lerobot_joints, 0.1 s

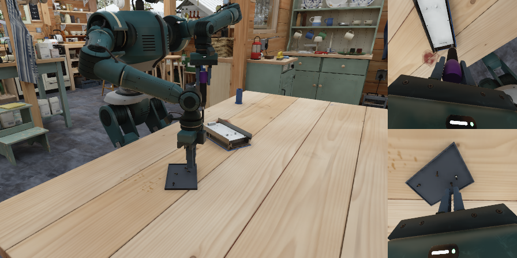R joints 73 46 -93 74 -97 71 -165, 525 -320 39, 0 0 -100, -24 97 0, 7. L joints 108 16 -105 109 -76 76 37, 365 4 228, 0 0 -100, -79 -62 0, 35. Torso joints 400. Base. Camera 939 -918 436, -52 77 -36, 83 56 0
{"right_j1.pos": 72.5, "right_j2.pos": 46.4, "right_j3.pos": -93.3, "right_j4.pos": 73.6, "right_j5.pos": -97.3, "right_j6.pos": 71.3, "right_j7.pos": -165.4, "right_grip.pos": 7, "left_j1.pos": 108.2, "left_j2.pos": 16.0, "left_j3.pos": -104.6, "left_j4.pos": 108.8, "left_j5.pos": -76.0, "left_j6.pos": 76.1, "left_j7.pos": 36.9, "left_grip.pos": 31, "t1.pos": 399.8, "forward.pos": 0.0, "left.pos": 0.0, "turn_left.pos": 0.0}

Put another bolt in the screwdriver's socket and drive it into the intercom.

{"right_j1.pos": 72.4, "right_j2.pos": 46.3, "right_j3.pos": -93.4, "right_j4.pos": 73.4, "right_j5.pos": -97.4, "right_j6.pos": 71.1, "right_j7.pos": -165.5, "right_grip.pos": 8, "left_j1.pos": 108.3, "left_j2.pos": 16.0, "left_j3.pos": -104.5, "left_j4.pos": 108.8, "left_j5.pos": -75.9, "left_j6.pos": 76.2, "left_j7.pos": 36.9, "left_grip.pos": 0, "t1.pos": 399.9, "forward.pos": 0.0, "left.pos": 0.2, "turn_left.pos": 0.0}
